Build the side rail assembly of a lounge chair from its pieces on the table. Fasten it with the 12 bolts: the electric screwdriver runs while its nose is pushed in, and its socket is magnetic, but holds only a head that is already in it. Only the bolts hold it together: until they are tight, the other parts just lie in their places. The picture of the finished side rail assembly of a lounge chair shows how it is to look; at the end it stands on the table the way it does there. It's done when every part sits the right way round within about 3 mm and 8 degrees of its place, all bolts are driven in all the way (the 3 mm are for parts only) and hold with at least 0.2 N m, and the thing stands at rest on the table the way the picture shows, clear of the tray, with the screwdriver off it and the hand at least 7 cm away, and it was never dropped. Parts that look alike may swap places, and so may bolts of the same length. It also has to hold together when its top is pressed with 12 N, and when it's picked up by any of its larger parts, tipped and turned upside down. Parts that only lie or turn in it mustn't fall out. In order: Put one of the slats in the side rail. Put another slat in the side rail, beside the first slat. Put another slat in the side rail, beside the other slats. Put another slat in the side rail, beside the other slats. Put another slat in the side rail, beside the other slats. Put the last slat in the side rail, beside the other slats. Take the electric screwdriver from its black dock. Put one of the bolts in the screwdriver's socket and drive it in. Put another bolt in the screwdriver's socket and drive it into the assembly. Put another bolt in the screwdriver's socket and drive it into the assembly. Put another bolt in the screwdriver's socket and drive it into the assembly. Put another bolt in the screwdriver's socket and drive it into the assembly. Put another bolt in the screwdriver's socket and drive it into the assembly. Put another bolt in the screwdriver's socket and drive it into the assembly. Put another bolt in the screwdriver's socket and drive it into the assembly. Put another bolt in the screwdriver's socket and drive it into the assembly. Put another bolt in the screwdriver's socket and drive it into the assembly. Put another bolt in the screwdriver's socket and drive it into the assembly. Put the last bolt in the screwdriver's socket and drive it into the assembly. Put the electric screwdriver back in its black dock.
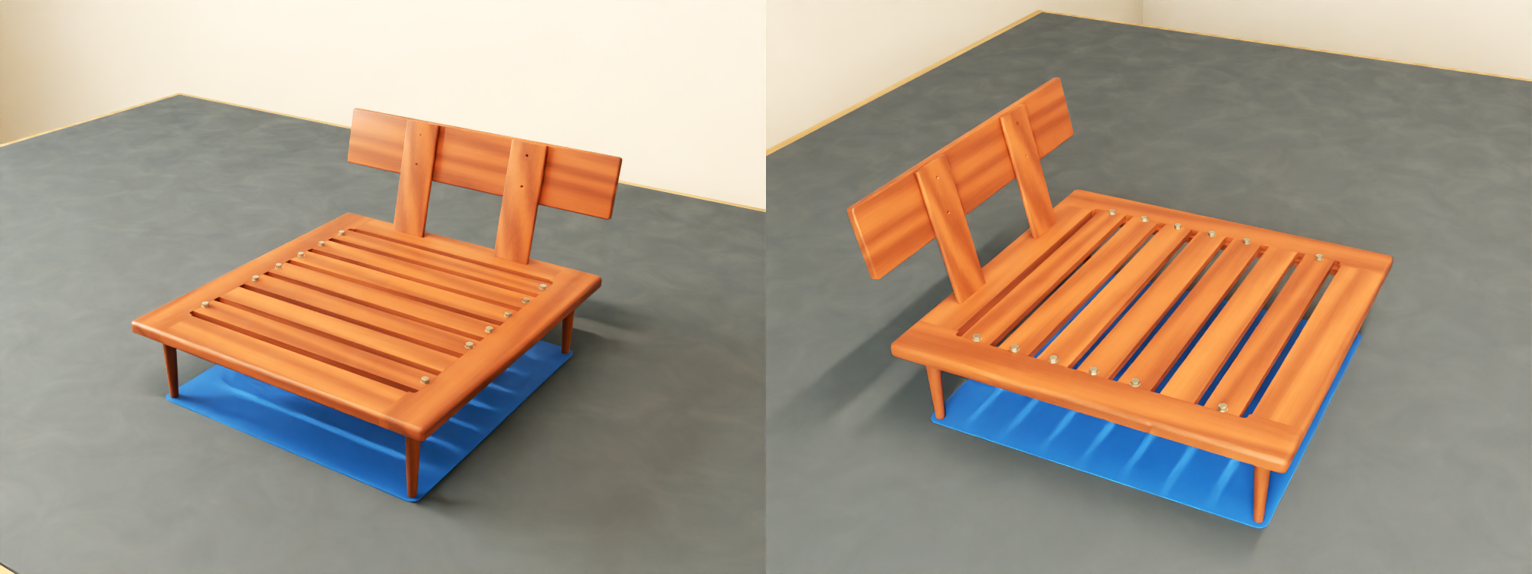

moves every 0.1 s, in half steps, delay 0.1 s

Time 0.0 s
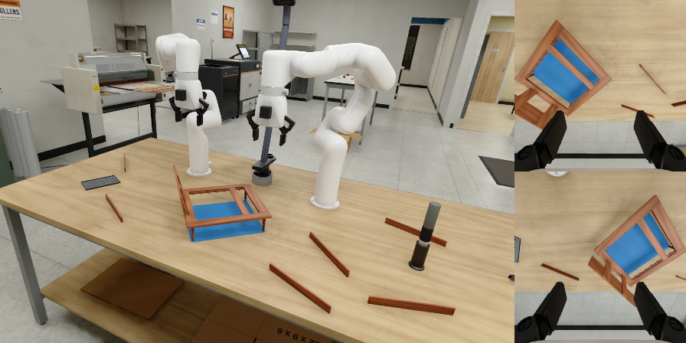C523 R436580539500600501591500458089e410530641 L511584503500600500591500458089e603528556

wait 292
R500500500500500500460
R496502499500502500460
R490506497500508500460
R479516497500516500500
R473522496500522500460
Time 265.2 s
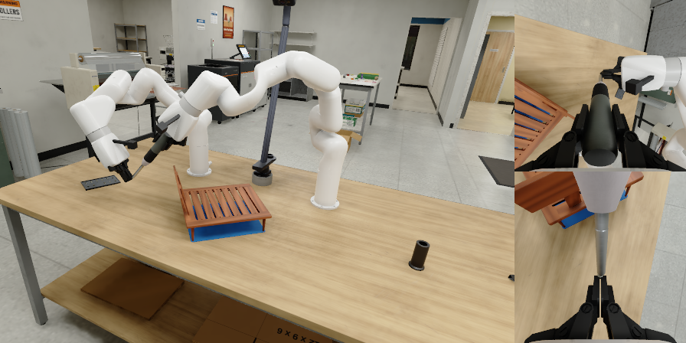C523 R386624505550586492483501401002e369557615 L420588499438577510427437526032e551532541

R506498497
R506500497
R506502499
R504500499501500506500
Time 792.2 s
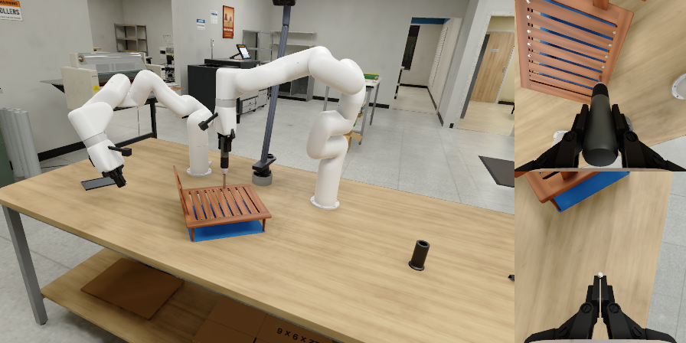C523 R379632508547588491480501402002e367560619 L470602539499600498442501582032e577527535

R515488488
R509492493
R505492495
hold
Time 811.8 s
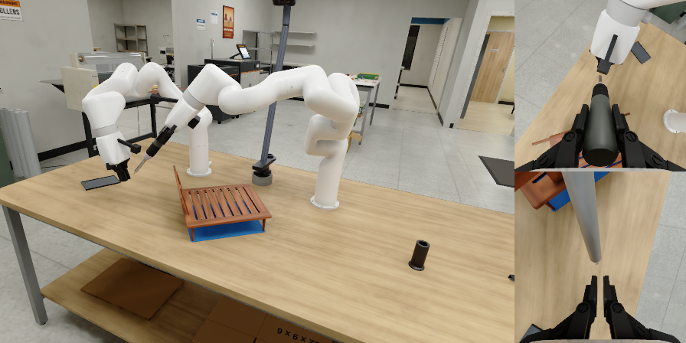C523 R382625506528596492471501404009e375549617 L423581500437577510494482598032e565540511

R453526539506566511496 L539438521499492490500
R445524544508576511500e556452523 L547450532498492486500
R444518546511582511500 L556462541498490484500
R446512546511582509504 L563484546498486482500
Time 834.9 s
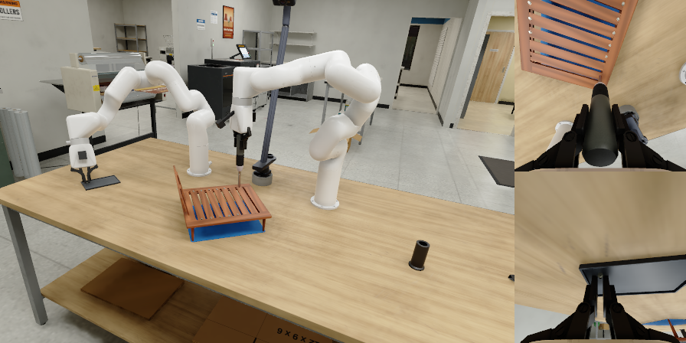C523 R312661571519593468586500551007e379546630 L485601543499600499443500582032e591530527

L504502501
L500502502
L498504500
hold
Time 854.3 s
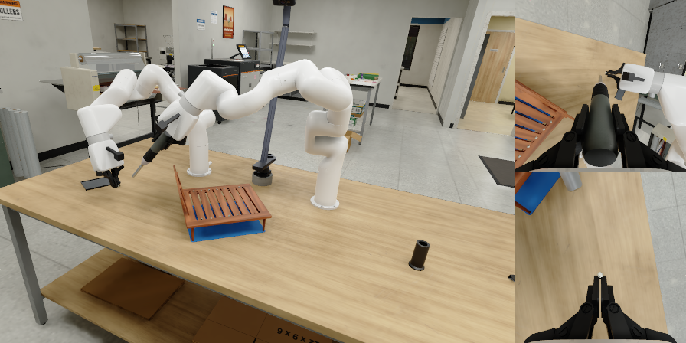C523 R372635511536590478449500414002e370555627 L420587498437577509427437527032e560536519

R531482474497460490500
R528482482499470494500
R521484489499482496500
R515484494500490498500
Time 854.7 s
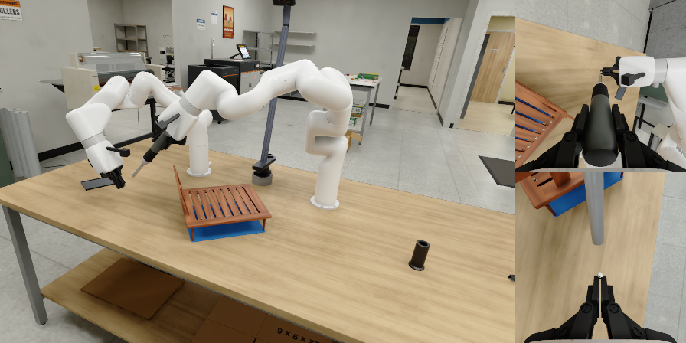C523 R379631506549587490479500402002e366562617 L420587498437577509427437527032e559536519

R508490499
R508492499
R504496499
hold
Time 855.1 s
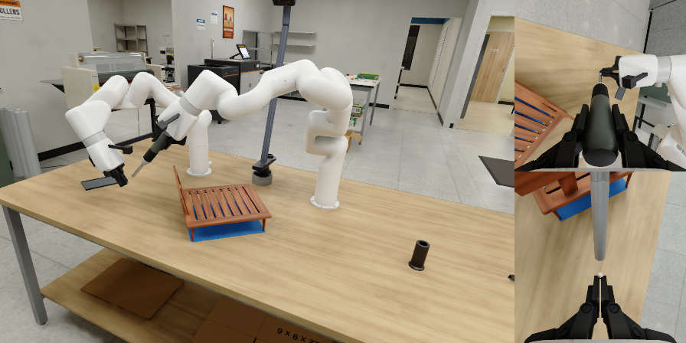C523 R382629505550586492483500401002e366562615 L420587498437577509427437527032e560536519

hold
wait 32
R500498500
R502496500
R504490497
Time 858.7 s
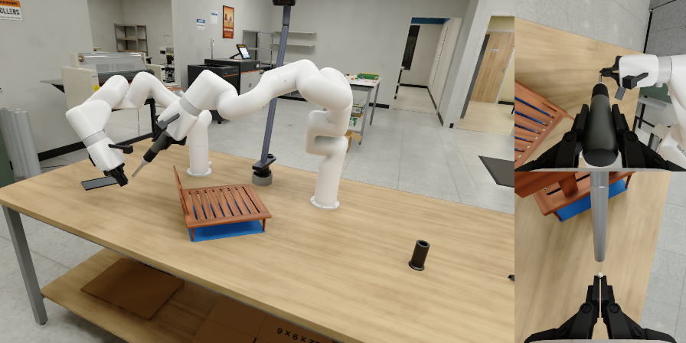C523 R382628505550586492483500401002e366561615 L420587498437577509427437527032e559536519

R508486497
R512484496
R512486498
R510490499
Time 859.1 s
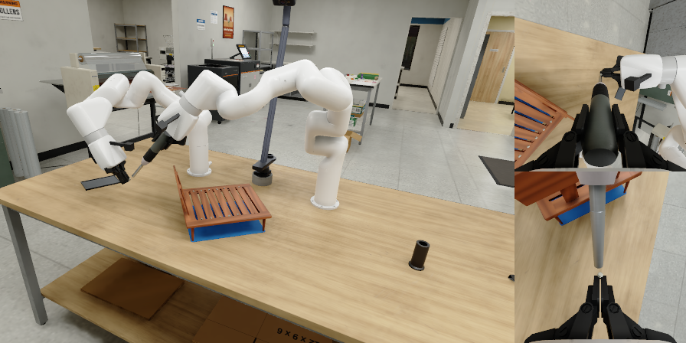C523 R384625504550586492483500401002e367560615 L420587498437577509427437527032e559536519

R508492501
R506494501
R504494499
R504496499
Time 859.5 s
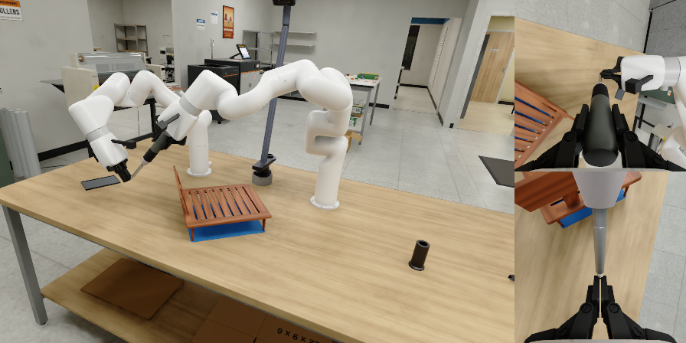C523 R386624504550586492483500401002e367560615 L420587498437577509427437527032e559536519

R504496499
R504496499
R504498499
R506500501
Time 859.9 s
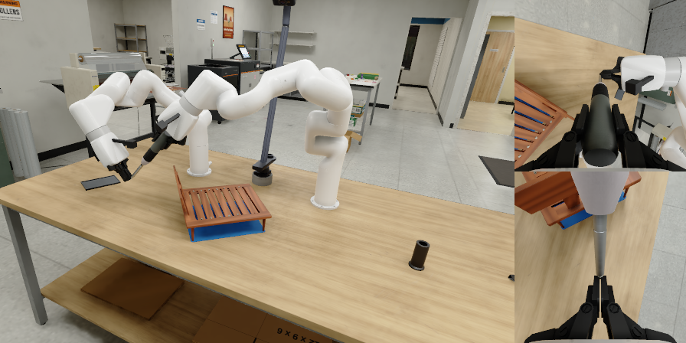C523 R386623504550586492483500401002e367559615 L420587498437577509427437527032e560536519

R506500501
R504500499 L498500500500498502500
R504498499501500508500
R504496499502500514500 L498500500498502502500
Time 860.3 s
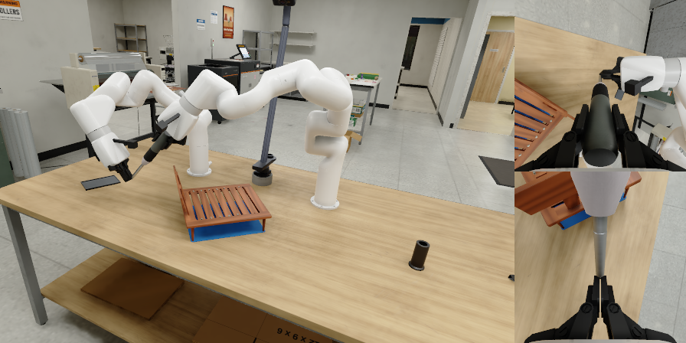C523 R387624504549587492483500401002e368559615 L420587498437577509427437526032e560536519

R504494499502498516500 L498498500491512505500
R502496500504498514500 L498500500481522507500
R502496500504500512500 L498500500477528507500
R500496500501500508500 L498498498477530507500
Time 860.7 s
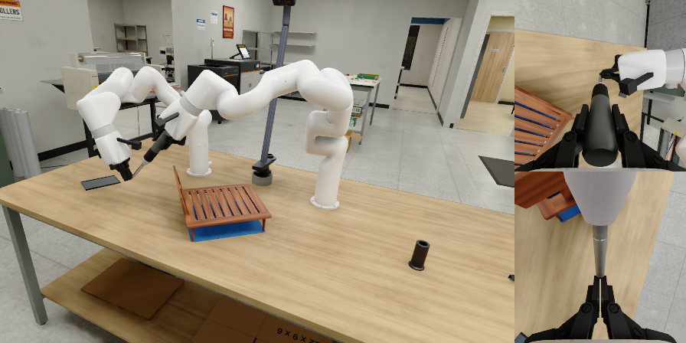C523 R387623504539592494483501401002e371555614 L420587498437577509432439540032e560536518

R500496500 L498500498477530507500
R502498500500500502500 L498500498474528505500
L500500500474528505500
L500500498476528505500e504510481
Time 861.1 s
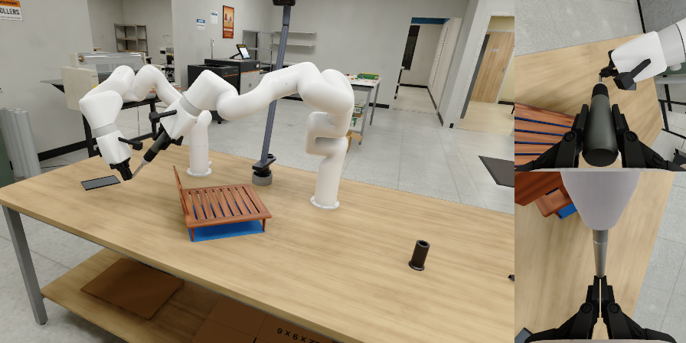C523 R387623504535593494483501402002e372553614 L420587498437577509445447565032e561538516

L498502498477528507500
L498500500477530507500
L500498500474530505500
R500498498 L500498500476528505500
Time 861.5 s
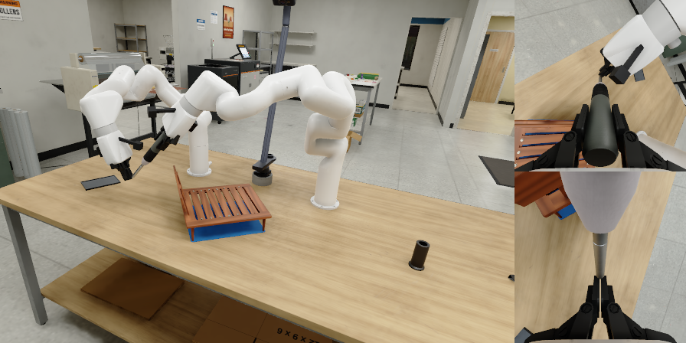C523 R387622504536593494483501401002e372553614 L420587498436576510464459584032e561540512

R498498498501500506500 L500498500476528505500
R498498498501500510500 L500498498476528505500
R498498500 L500498498476530505500
R496498501500500502500 L500498500478528505500
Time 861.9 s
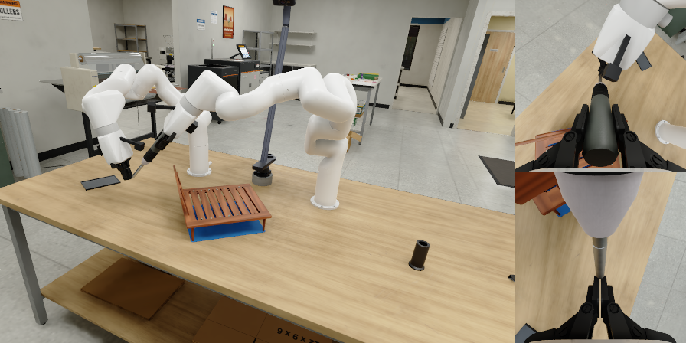C523 R387622504531595495483500401002e373551613 L420587498436576510485475596032e562541510

R498500500 L500498500488516504500
hold
hold
L500498502
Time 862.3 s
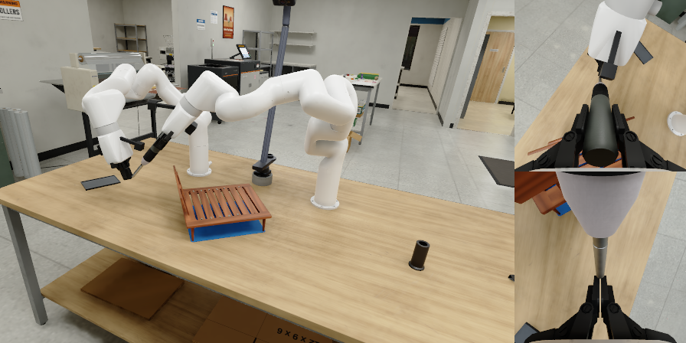C523 R387622504531595495483500401002e374551613 L420587498436576511495482598032e562542508

hold
hold
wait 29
R500502500500500500514
R500502500500500500503
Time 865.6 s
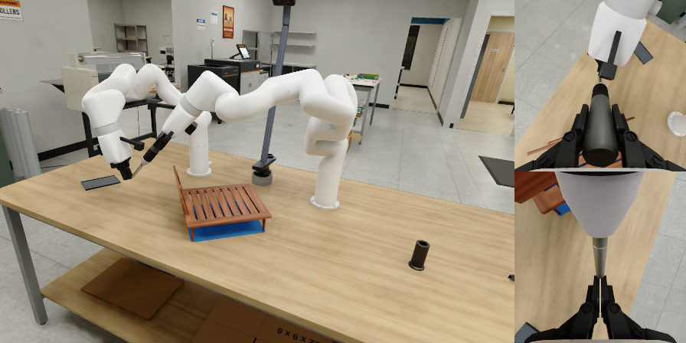C523 R387622504531595495483500401002e374551613 L420587498436576510495482598032e562542509

hold
hold
hold
hold
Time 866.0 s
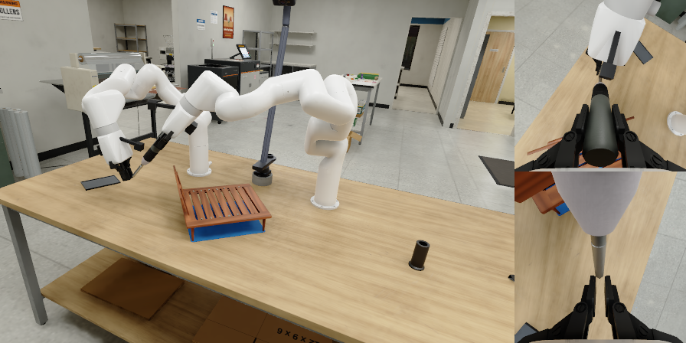C523 R387622504531595495483500401007e374551613 L420587498436576511495482598032e562542509

R500500500500500500532
R498502500 L504494499
R494506503 L508490499
R491506509500500502500 L514480498500500500500
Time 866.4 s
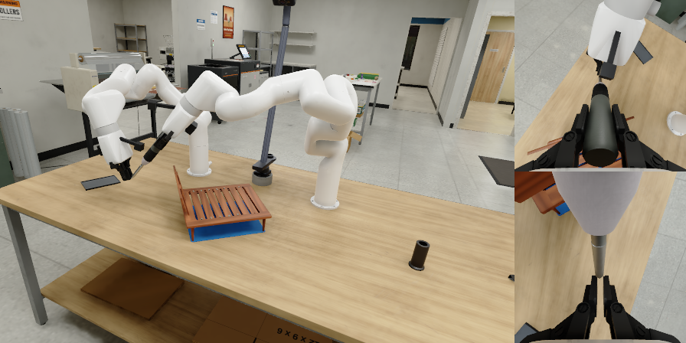C523 R386622504531595495483500401009e374551613 L421587498436576511495482598032e563542509

R488504518501500504500 L520470497500498498500
R488498530501500506500e513482524 L528454498497496496500
R485494542501500510500 L535446503499494494500
R483486555502500514500 L549442502499492490500
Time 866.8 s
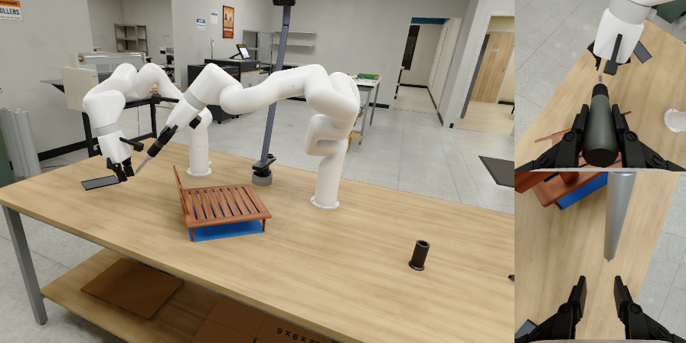C523 R384623508529596495483500401040e375550617 L425581498437577509493483598032e566539511

R483482569504500516500 L564448499498490486500e537472535
R480474579504500516500 L574462498498488484500
R480468589504500518500 L584476497499486480500
R482468589504500518500 L592492496501484476500
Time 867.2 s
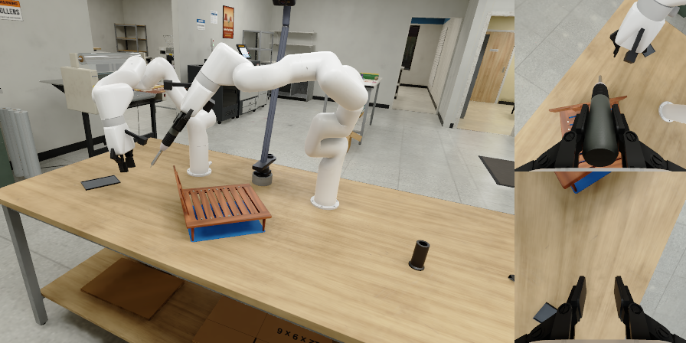C523 R380619522518598497483500401040e381543630 L438570498444583503484485598032e575533520

R489470580504498518500e530498575 L600502491501482474500
R489476570504500516500 L606514490501482474500
R491482554504500512500 L606518492503482473500
R491486538503500508500 L610520491504480473500
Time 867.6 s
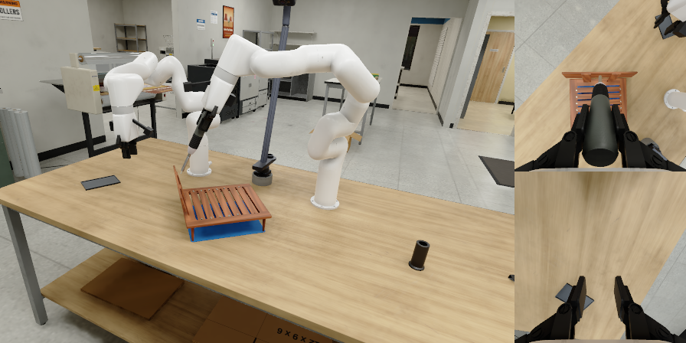C523 R377613540505600499483500401040e388542646 L459571497460592497470490595032e585530526

R493490523503500506500 L608518492504480473500
R498494512 L606522490504480473500
L594526492505484475500
L583532489505484477500
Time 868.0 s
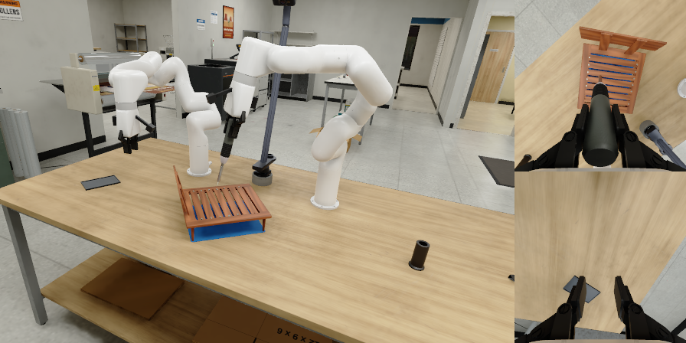C523 R375611546500600500483500401040e391543651 L482575496479598495454494589032e596531526

L573538484506486481500
L559546488506488485500
L545550490504492487500
L533550494503494492500
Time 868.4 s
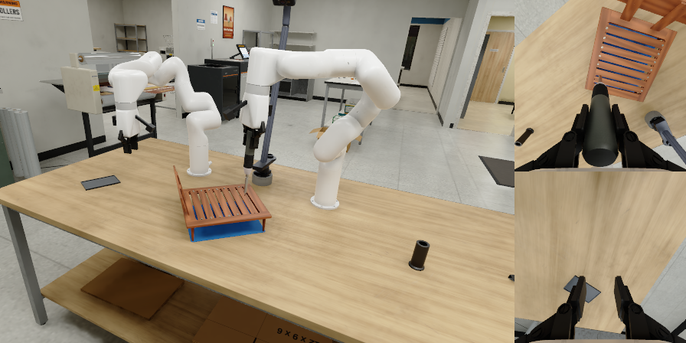C523 R375611546500600500483500401040e391543651 L497584493493600498445498584032e602533526

L522544495501496496500
L514534498
L506524501500500498500e499498506
L502510498
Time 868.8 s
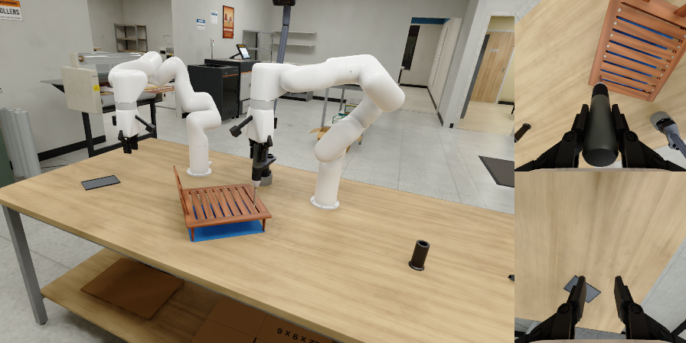C523 R375611546500600500483500401040e391543651 L502594492498600499443500582032e605534526

L500506500
hold
hold
hold
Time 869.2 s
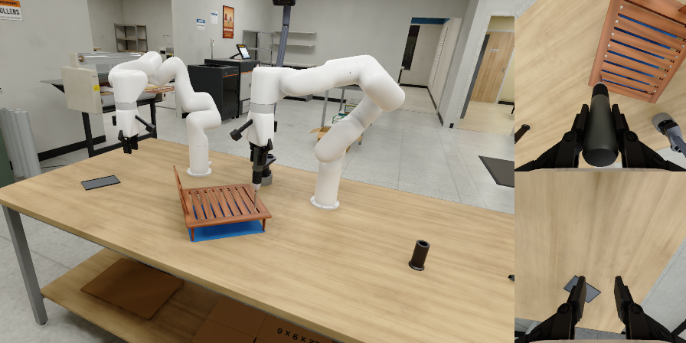C523 R375611546500600500483500401040e391543651 L503596492498600499443500582032e605534526

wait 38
L500500500
L498502500
L498504500
L498506500
L500508500
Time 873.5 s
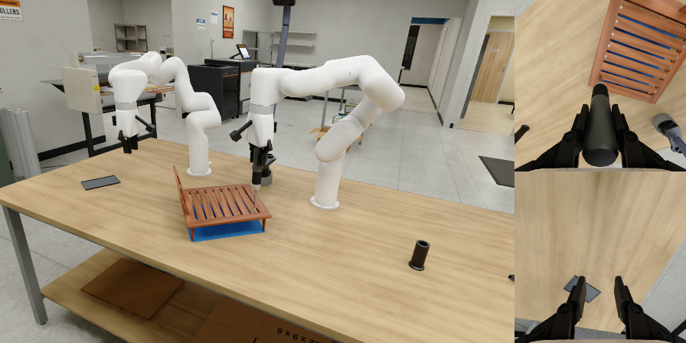C523 R375611546500600500483500401040e391543651 L502597492498600499442500582032e604534526

L500506500
L500504500
L500502500
L500502500
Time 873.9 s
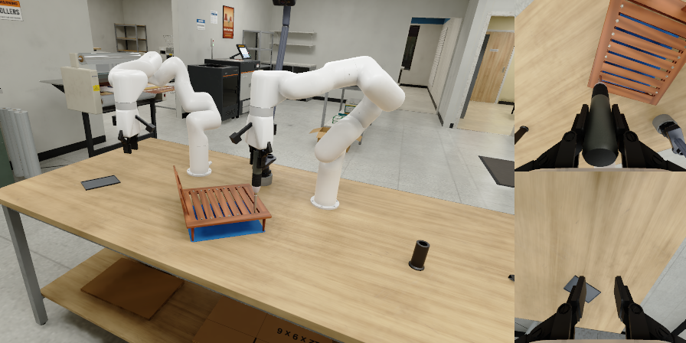C523 R375611546500600500483500401040e391543651 L502599492498600499442500582032e605534526

L500500500
L500502500
hold
hold
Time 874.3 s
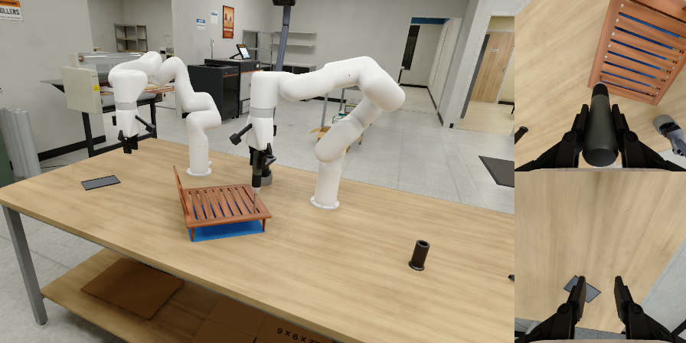C523 R375611546500600500483500401040e391543651 L502599492498600499442500582032e605534526

L500498502
hold
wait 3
L500500498
L500502498
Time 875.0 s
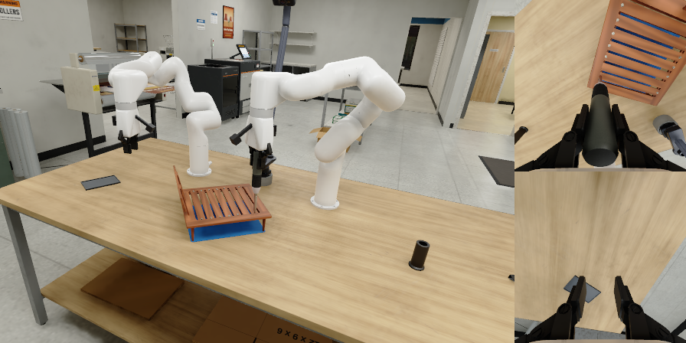C523 R375611546500600500483500401040e391543651 L502599492498600499442500582032e605534526

L500502500
L500502502
hold
L500500498
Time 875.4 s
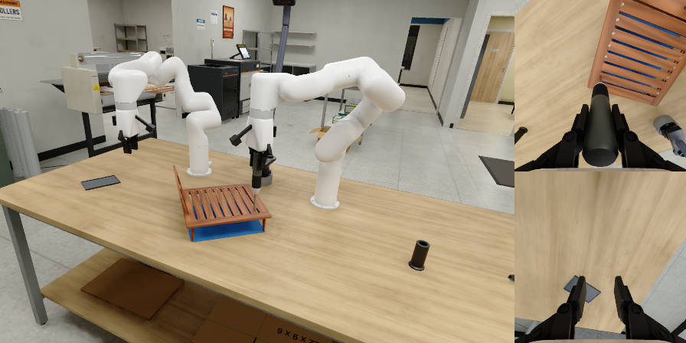C523 R375611546500600500483500401040e391543651 L502600492498600499443500582032e605534526

L499500496
L499500496
L502500498
L504500499
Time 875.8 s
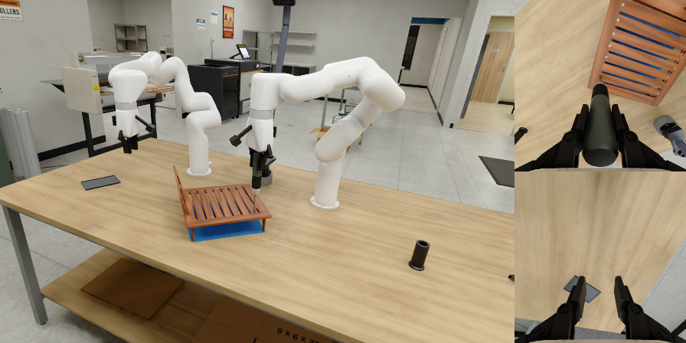C523 R375611546500600500483500401040e391543651 L502600492498600499443500582032e604534526

L504500503
L503500506
L499500506
L497498504
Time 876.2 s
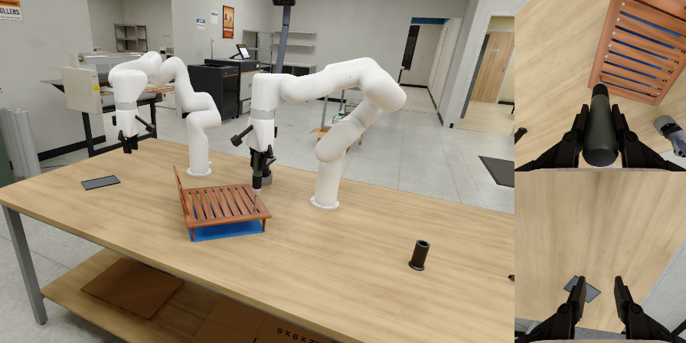C523 R375611546500600500483500401040e391543651 L503600492498600498442500582032e606535526

L496498501
L497498496
L497500494
L499500496
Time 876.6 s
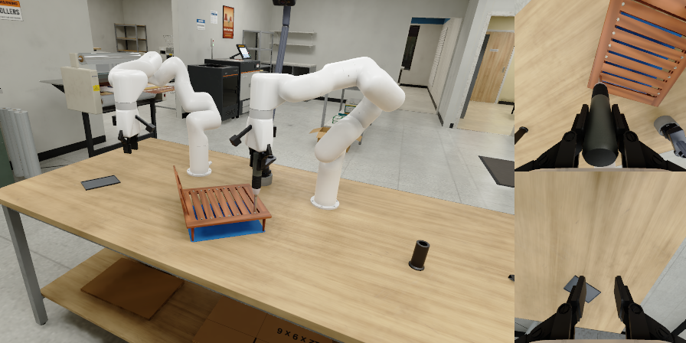C523 R375611546500600500483500401040e391543651 L502600492499600498442501582032e604534526

L502500498
L504500499
hold
L502500502
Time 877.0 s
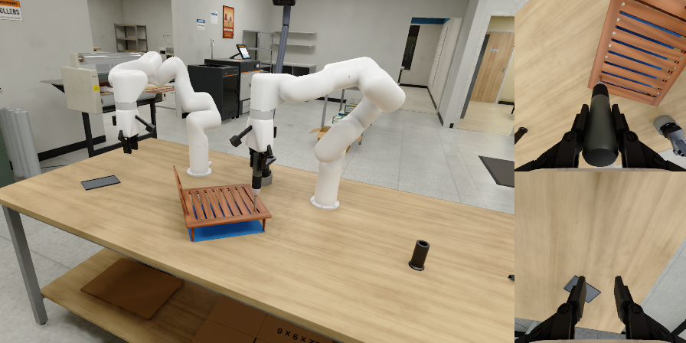C523 R375611546500600500483500401040e391543651 L503600492498600499442500582032e605534526

L500502500
hold
L498502500
hold
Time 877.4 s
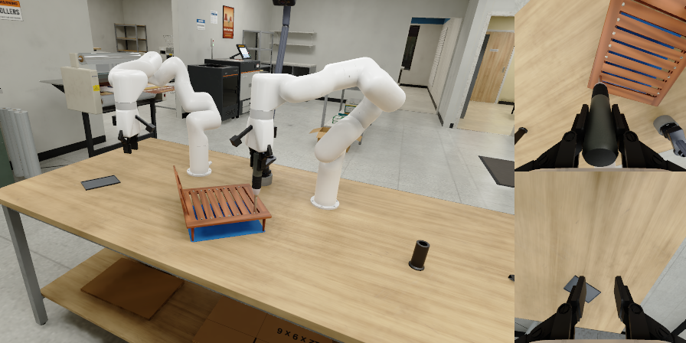C523 R375611546500600500483500401040e391543651 L503600492498600499442500582032e605534526

hold
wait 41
L502504500
hold
L500506500
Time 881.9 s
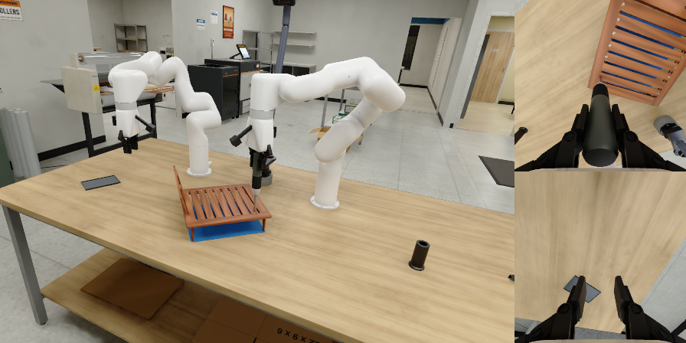C523 R375611546500600500483500401040e391543651 L503601492498600499443500582032e605534526

L500508500
L500508500
L502510500
hold
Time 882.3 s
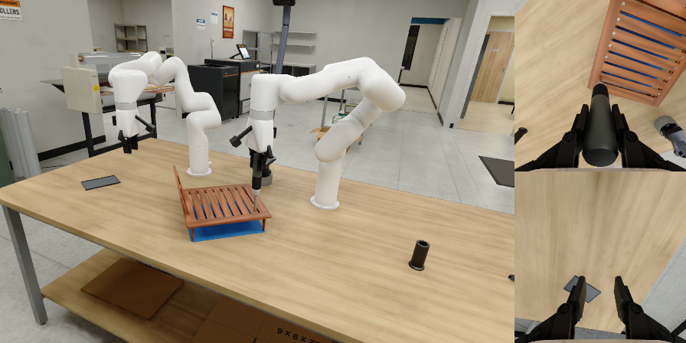C523 R375611546500600500483500401040e391543651 L502601492498600499442500582032e605534526

L500510500
hold
hold
hold
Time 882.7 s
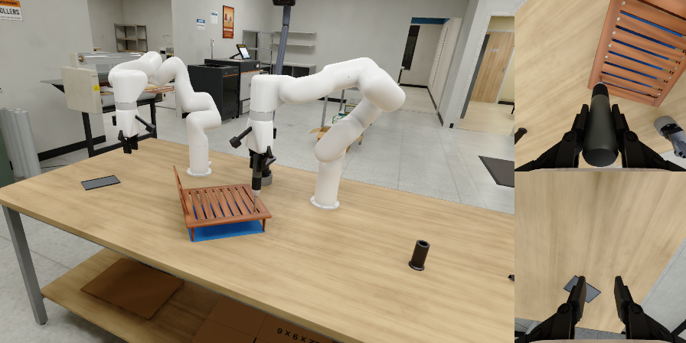C523 R375611546500600500483500401040e391543651 L502602492499600499442500582032e604534526

L502508500500500500500
hold
L502510500
L500510502
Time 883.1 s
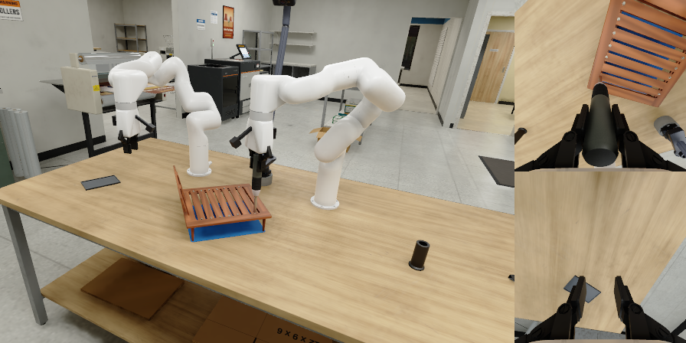C523 R375611546500600500483500401040e391543651 L502602492499600499442500582032e604534526

hold
hold
hold
hold
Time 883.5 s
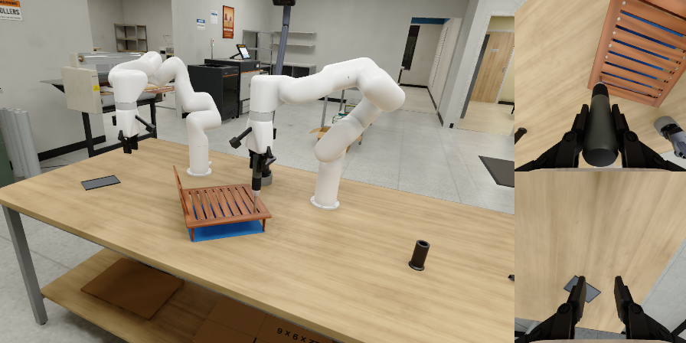C523 R375611546500600500483500401040e391543651 L502602492499600499442500582032e604534526

hold
hold
hold
L502508502
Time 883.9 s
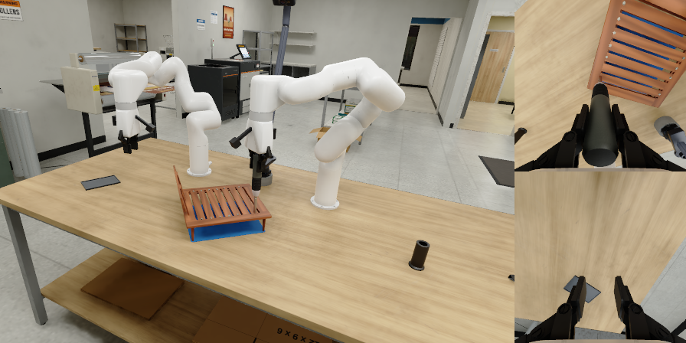C523 R375611546500600500483500401040e391543651 L502602492499600499442500582032e604534526

hold
hold
hold
L502508500
